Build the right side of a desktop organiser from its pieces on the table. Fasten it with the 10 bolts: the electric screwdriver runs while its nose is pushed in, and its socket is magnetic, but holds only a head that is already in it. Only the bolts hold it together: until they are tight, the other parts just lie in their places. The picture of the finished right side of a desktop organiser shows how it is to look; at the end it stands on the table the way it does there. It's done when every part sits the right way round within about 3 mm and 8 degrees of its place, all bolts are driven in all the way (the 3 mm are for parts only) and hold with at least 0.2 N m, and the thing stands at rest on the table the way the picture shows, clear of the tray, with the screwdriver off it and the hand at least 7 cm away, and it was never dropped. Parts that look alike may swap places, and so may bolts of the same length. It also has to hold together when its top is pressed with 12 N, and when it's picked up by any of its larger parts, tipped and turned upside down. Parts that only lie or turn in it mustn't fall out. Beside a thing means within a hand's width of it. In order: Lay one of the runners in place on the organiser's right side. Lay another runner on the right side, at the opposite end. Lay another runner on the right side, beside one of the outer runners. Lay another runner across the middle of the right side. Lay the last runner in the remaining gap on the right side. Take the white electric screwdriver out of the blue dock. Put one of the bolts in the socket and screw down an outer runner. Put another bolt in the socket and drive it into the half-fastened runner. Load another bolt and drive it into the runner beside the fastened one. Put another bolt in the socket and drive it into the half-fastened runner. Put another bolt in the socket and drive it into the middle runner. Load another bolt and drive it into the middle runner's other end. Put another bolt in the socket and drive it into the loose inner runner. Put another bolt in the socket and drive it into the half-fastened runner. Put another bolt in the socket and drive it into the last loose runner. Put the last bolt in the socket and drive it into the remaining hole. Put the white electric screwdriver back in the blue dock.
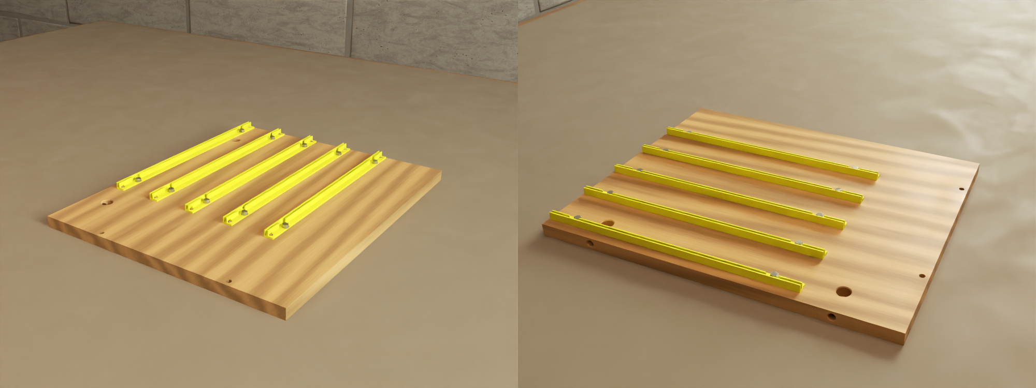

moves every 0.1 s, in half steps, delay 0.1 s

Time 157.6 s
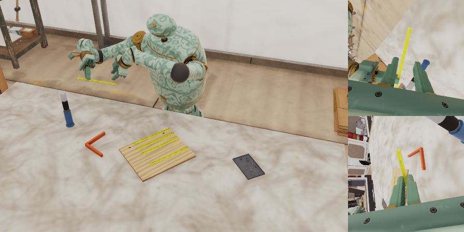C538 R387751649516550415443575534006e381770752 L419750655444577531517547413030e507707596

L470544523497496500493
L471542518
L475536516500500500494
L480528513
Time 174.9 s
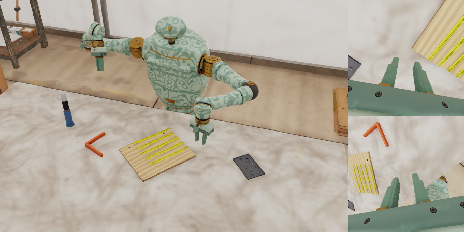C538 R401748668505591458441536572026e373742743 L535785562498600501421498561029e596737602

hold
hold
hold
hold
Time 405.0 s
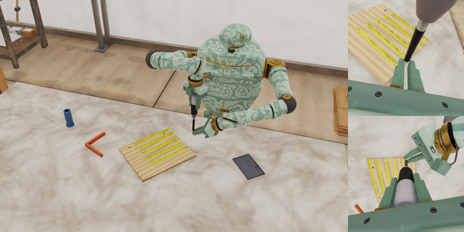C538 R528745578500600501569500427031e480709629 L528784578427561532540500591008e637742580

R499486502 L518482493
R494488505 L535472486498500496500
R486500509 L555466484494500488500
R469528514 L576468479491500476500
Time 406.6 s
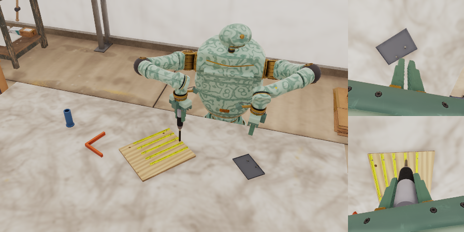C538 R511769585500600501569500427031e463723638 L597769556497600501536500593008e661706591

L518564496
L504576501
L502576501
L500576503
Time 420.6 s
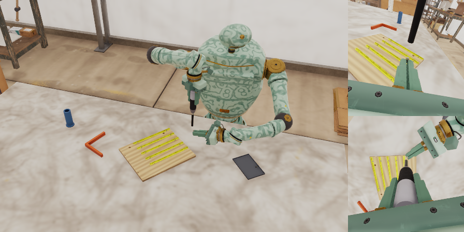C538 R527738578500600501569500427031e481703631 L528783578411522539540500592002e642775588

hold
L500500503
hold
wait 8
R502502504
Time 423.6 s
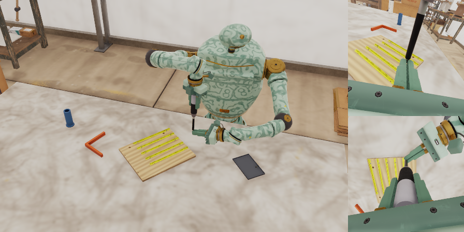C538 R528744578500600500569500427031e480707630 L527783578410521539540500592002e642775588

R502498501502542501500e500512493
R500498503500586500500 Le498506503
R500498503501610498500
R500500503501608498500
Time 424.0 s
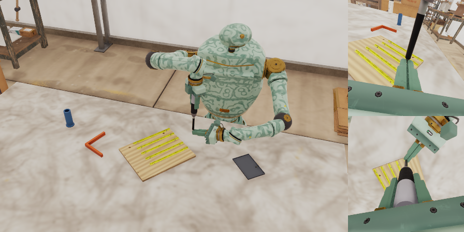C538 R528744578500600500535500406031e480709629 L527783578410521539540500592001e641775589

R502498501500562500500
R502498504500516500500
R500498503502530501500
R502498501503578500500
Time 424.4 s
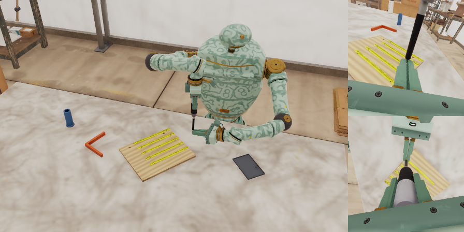C538 R528744578500600500497500400031e479711628 L527783578410521539540500592002e641776589

R500498503501608498500
R500500503500608500500
hold
R500500503503510500500
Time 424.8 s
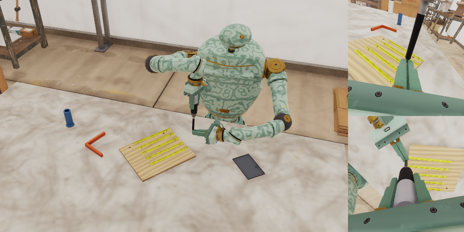C538 R528744578500600499431500427031e479714627 L527783578410521539540500592001e641776589

R502500504503490500500
hold
hold
R500498503
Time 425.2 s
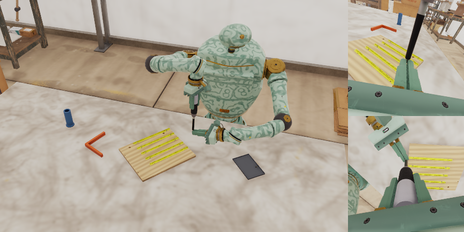C538 R528744578500600499435500424031e479713627 L527783578410521539540500592002e641776589

R500496503
hold
hold
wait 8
R498500503
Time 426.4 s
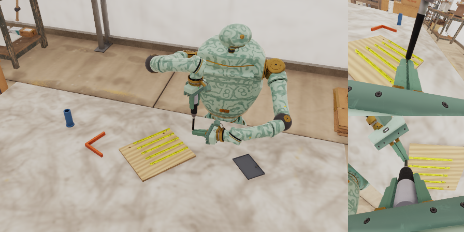C538 R528744578500600500435500424031e479713627 L527783578410521539540500592002e641776589

hold
hold
hold
R503498502
R503498502502474501500
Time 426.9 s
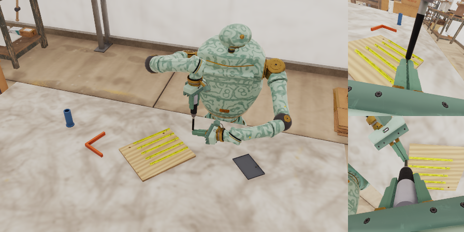C538 R527744578501600500435500424031e479713627 L527783578410521539540500592002e641776589

R502498504502430501500
R499498504500396500500e498490506
R499498504501386498500
R500500503503416500500
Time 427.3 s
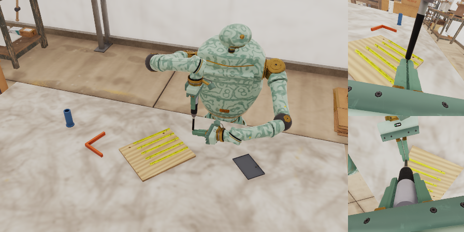C538 R528744578501600499472500404031e479712628 L527783578410521539540500592001e641776589

R502498501502472501500
R500498503502482501500
R499498504500440500500
R499498504500402500500
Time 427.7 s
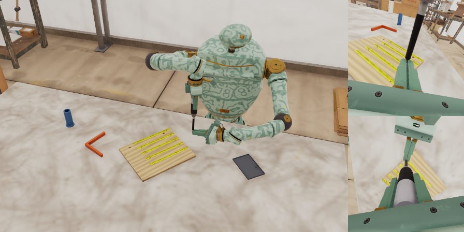C538 R528744578501600500516500401031e479710629 L527783578410521539540500592001e641776589

R500498503502388501500
R502498501502416501500
R500498503502470501500
R500498503500506500500
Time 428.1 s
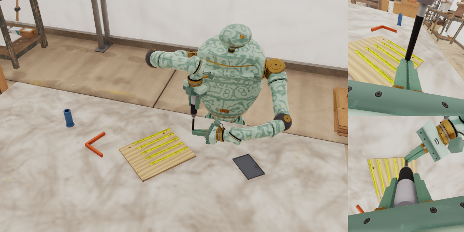C538 R528744578500600501573500432031e480707630 L527783578410521539540500592001e641776589

hold
hold
R500496503502502501500
R500494503
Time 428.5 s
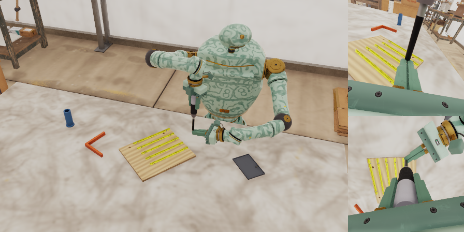C538 R528744578500600501569500428031e480707630 L527783578410521539540500592001e641776589

hold
hold
hold
hold
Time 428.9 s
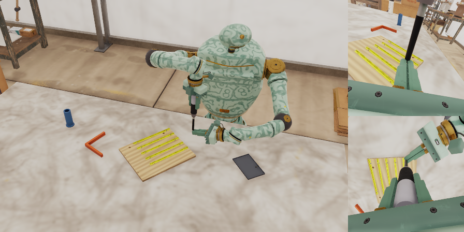C538 R528744578500600501569500427031e480707630 L527783578410521539540500592001e641776589

hold
hold
hold
hold
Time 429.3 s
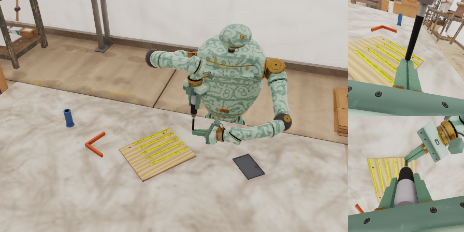C538 R528744578500600501569500427031e480707630 L527783578410521539540500592001e641776589

hold
hold
hold
L502498501500500500514
L500500503500500500511
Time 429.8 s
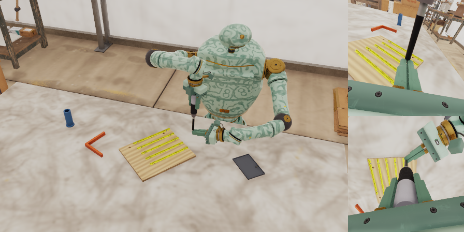C538 R527744578500600501569500427031e480707630 L527783578410521539540500592014e641776589

hold
hold
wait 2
L502498501
R500494503 L508494499
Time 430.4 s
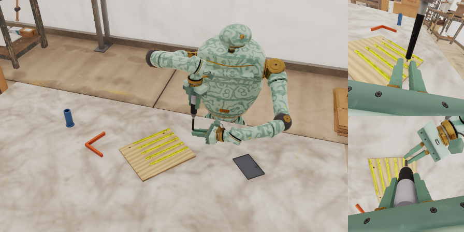C538 R527744578500600501569501427031e480707630 L527783578410521539540500592012e641776589

R500490503 L518488493
R496486499498502499500 L531486488487504500500
R488486493498506499500 L542488484470508503500
R466498482500514500500 L548496483448514506500
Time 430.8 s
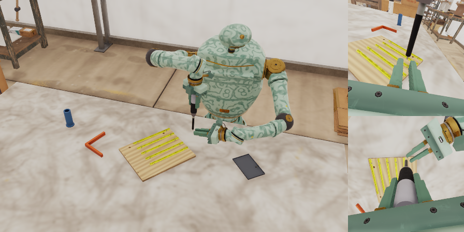C538 R527743578500600501568501427031e480706630 L531782577411522539541503591012e644775588

R444516468500524500500 L546506485428520509500
R426530459500532500500e481528498 L545512484414528511500
R419536454499536502500 L544514485413532510500
R418536453499536502500 L545512484414536511500
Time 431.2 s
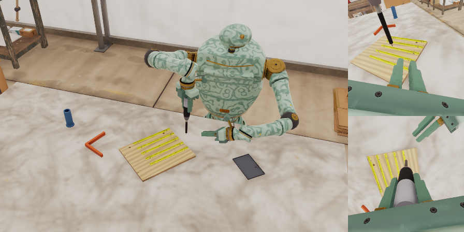C538 R514747571501600501553501415031e477711630 L542783573415537537552553567012e651773588

R419534454499536502500 L545510486416540509500
R418534456499536502500 L545514486417544508500
R418534453499536502500 L546514485420546507500
R419536454500536500500 L545512486422550507500
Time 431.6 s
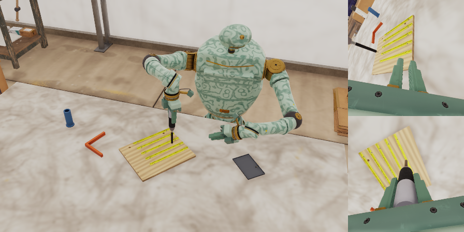C538 R497755561500600501530501404031e476716628 L551786569422553533559581508012e654772588

R421536456499536502500 L545512486424554505500
R430538463499530502500 L545512484425556504500
R453538472499522502500 L545512484428560503500
R474532485499512502500 L546510485430562503500
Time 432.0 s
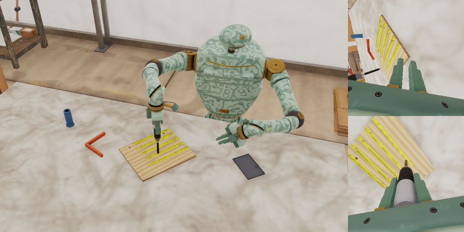C538 R481763552501600501506501400031e480721623 L561789565432568528545569444012e656771588

R492524494 L546510485433566502500
R500512500 L546510485436568502500
L546510485438570499500
L548510486440574497500
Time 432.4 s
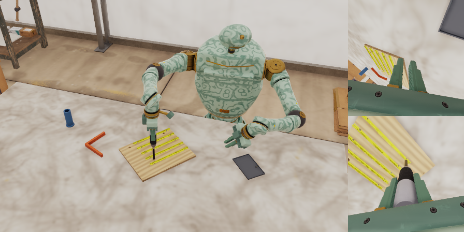C538 R479768551500600501503501400031e480723623 L570791561443579523506532406012e658771588

L548510486445576496500
L546510485449578494500
L546510485450580493500
L546510485453580492500
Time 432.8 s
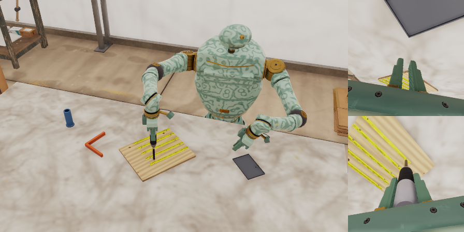C538 R479768551500600501503501400031e480723623 L579793558455588518460499408012e659770588

L546510485459582492500
L546510485463584490500e496504502
L548508483464586488500
L549508484468588486500
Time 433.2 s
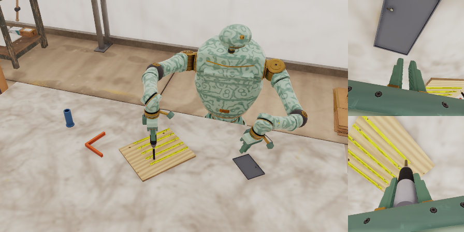C538 R479768551500600501503501400031e480723623 L588796554470595512415480451012e659770588

L549508484472588484500
L548508483475588484500e507492500
L548508483480590483500e516484499
L545514486485580484500e517486500
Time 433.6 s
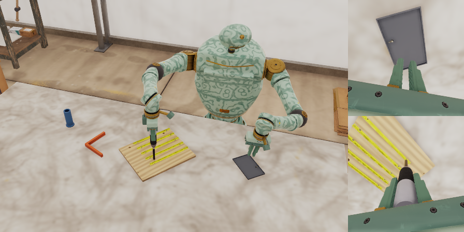C538 R479768551500600501503501400031e480723623 L600798550489599505404488524012e660769588

L537526490489566484500e515500504
L524532495493544490500
L511534498496522495500
L503524500
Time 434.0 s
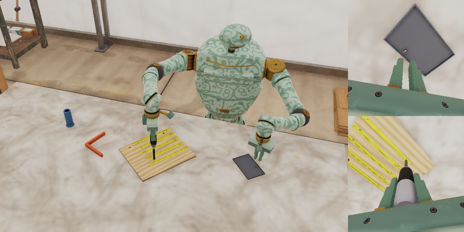C538 R479768551500600501503501400031e480723623 L606803548500600500421500562012e662771589

hold
hold
hold
hold
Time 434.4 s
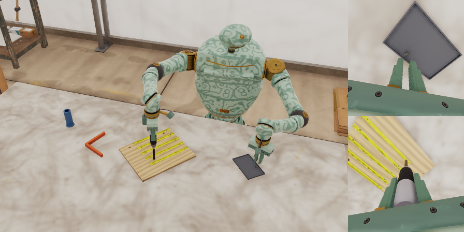C538 R479768551500600501503501400031e480723623 L606806548500600500422500562012e662772590

hold
hold
hold
L502500501
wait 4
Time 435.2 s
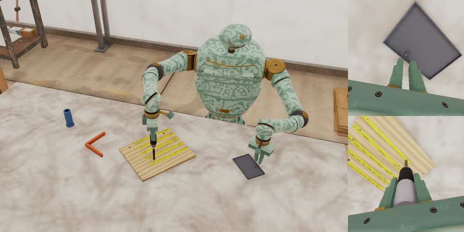C538 R479768551500600501503501400031e480723623 L606806548500600500422500562012e662772590

R500498503
R502504501 L497504498
R502510501 L492510491500502500500
R502512501 L488518486
R500512503 L488522483498504499500
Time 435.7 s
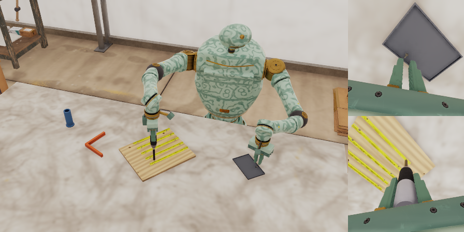C538 R480770551500600501503501400031e479724623 L605808546500600500422500563012e659774590

R502508501 L490520487
R502504501 L495516494
R502500501 L498512499
R500500503 L500508500
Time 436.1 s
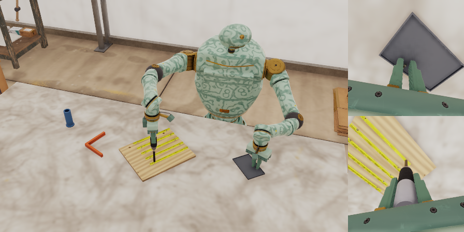C538 R480772551500600501503501400031e479725623 L603811544500600500423500564012e656776590

R500500503 L500504500
R500500503 L500502500
hold
hold
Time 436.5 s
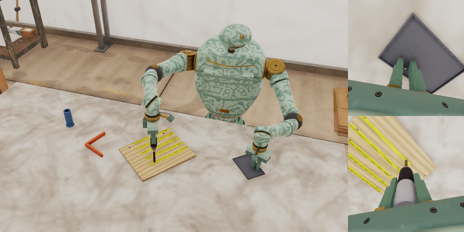C538 R480773551500600501503501400031e479726623 L603813544500600500423500564012e655777591

L500500503499500502488
hold
hold
hold
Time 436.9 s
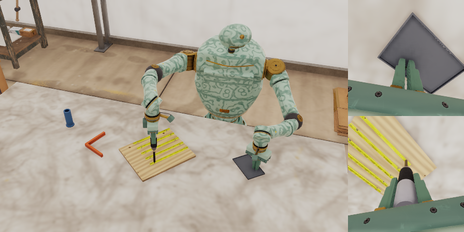C538 R480773551500600501503501400031e478726623 L603813544500600499423500564006e656777591

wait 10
R500498500
hold
R502500501 L500500500
R502502501
hold
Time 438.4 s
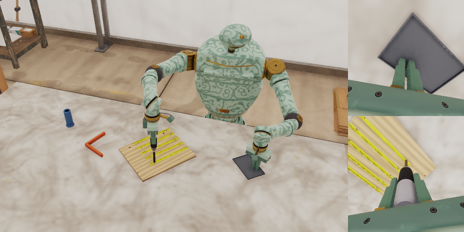C538 R480774551500600501503501400031e479726623 L603813544500600499423500564006e656777591

R502500501
hold
hold
R499498502
hold
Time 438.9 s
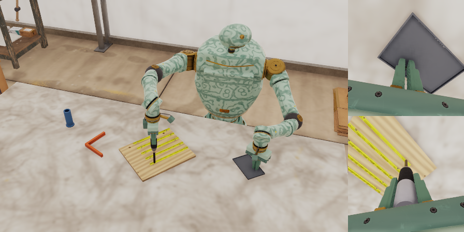C538 R480774551500600501503501400031e479726623 L603813544500600499423500564006e656777591

hold
hold
R502498501
hold
hold
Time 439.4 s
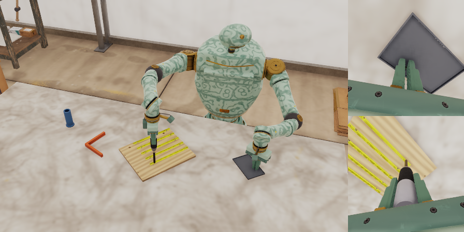C538 R480774551500600501503501400031e479726623 L603813544500600499423500564006e656777591

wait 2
R502500501 L500494500
R502502501 L500486500
R502506501 L488482499
R500508503 L473488492
R499508502 L473500492
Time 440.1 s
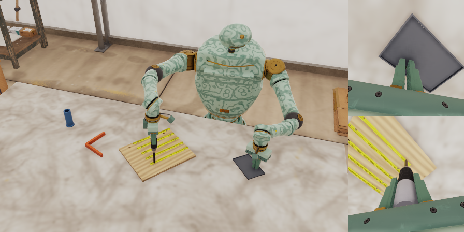C538 R480774551499600500503500400031e478727623 L602811543499600499423500564006e653775589

R499508502 L484510495
L496512499
R502508501 L499510502500500500514
hold
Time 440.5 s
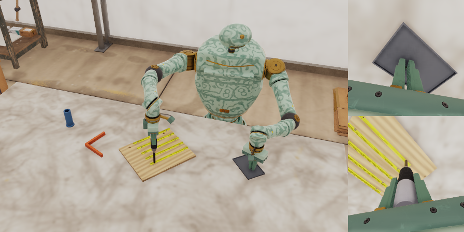C538 R480775551499600500503500400031e478727623 L599813542500600499423500564008e651776590

L499502502500500500488
L500500500
hold
hold
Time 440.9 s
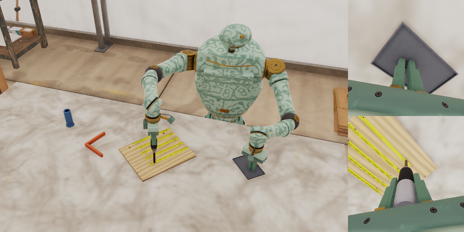C538 R480775551499600500503500400031e478727623 L599813543500600499423500564007e651777590

L500500500500500500506
hold
hold
R499506502
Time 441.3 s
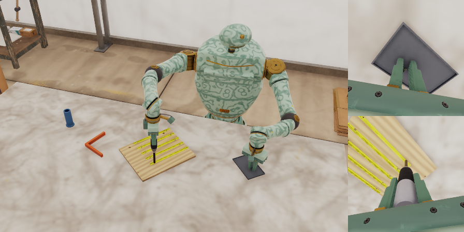C538 R480775551499600500503500400031e478727623 L599813542500600500423500564012e651777590

hold
R499508502 L500496500
R500508500 L500492500500500500503
L502482504500500500503
